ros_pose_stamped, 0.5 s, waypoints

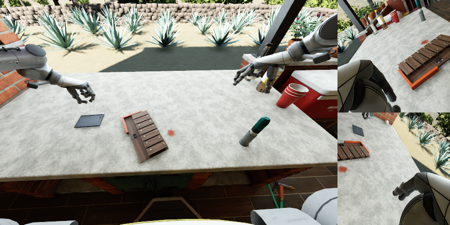R 539 -378 281, 0 0 -100, 64 77 0, 104, tips 9 -10 133, 26 112 135, 7 112 136, -11 43 71. L 613 405 158, -8 -10 -99, -33 94 -7, 1, tips 18 -38 122, 19 -63 124, 6 -47 80, -11 -44 71. Base. Camera 135 -3 553, 69 -3 -72, -4 -100 0
right_pose: {position: {x: 0.5393, y: -0.3782, z: 0.2806}, orientation: {x: -0.342, y: -0.940, z: 0.001, w: 0.001}}
right_gripper: {position: 0.1037}
right_thumb: {thumb_x: 0.0088, thumb_y: -0.0098, thumb_z: 0.1331}
right_index: {index_x: 0.0258, index_y: 0.1123, index_z: 0.1349}
right_middle: {middle_x: 0.0071, middle_y: 0.1122, middle_z: 0.1357}
right_ring: {ring_x: -0.0111, ring_y: 0.0434, ring_z: 0.0711}
left_pose: {position: {x: 0.6135, y: 0.4055, z: 0.1576}, orientation: {x: 0.167, y: -0.984, z: 0.045, w: 0.049}}
left_gripper: {position: 0.0006}
left_thumb: {thumb_x: 0.0176, thumb_y: -0.0383, thumb_z: 0.1225}
left_index: {index_x: 0.0187, index_y: -0.0633, index_z: 0.1237}
left_middle: {middle_x: 0.0064, middle_y: -0.0469, middle_z: 0.0800}
left_ring: {ring_x: -0.0109, ring_y: -0.0435, ring_z: 0.0710}
base: {forward: 0.0000, left: 0.0000, turn_left: 0.000}

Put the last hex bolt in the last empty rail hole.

right_pose: {position: {x: 0.5394, y: -0.3779, z: 0.2808}, orientation: {x: -0.342, y: -0.940, z: 0.001, w: 0.001}}
right_gripper: {position: 0.1032}
right_thumb: {thumb_x: 0.0092, thumb_y: -0.0098, thumb_z: 0.1337}
right_index: {index_x: 0.0260, index_y: 0.1124, index_z: 0.1346}
right_middle: {middle_x: 0.0071, middle_y: 0.1124, middle_z: 0.1356}
right_ring: {ring_x: -0.0111, ring_y: 0.0431, ring_z: 0.0703}
left_pose: {position: {x: 0.6563, y: 0.4201, z: 0.0587}, orientation: {x: 0.054, y: -0.993, z: 0.071, w: 0.072}}
left_gripper: {position: 0.0005}
left_thumb: {thumb_x: 0.0175, thumb_y: -0.0384, thumb_z: 0.1225}
left_index: {index_x: 0.0185, index_y: -0.0630, index_z: 0.1235}
left_middle: {middle_x: 0.0068, middle_y: -0.0470, middle_z: 0.0797}
left_ring: {ring_x: -0.0109, ring_y: -0.0433, ring_z: 0.0708}
